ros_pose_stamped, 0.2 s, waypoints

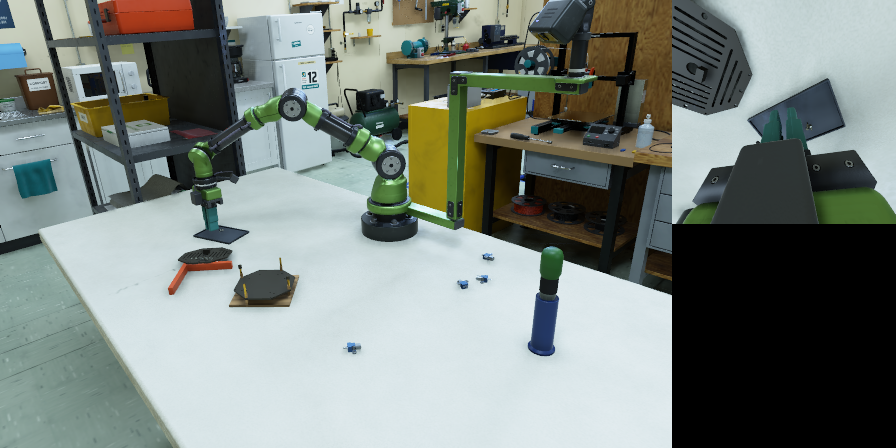R 414 -344 48, 3 1 -100, 4 -100 -1, 11. Camera 946 965 590, -56 -73 -38, -77 63 -6
pose: {position: {x: 0.4138, y: -0.3436, z: 0.0476}, orientation: {x: -1.000, y: -0.022, z: -0.016, w: 0.006}}
gripper: {position: 0.0114}

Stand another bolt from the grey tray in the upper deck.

pose: {position: {x: 0.3901, y: -0.3759, z: 0.0296}, orientation: {x: -0.996, y: -0.092, z: -0.001, w: 0.001}}
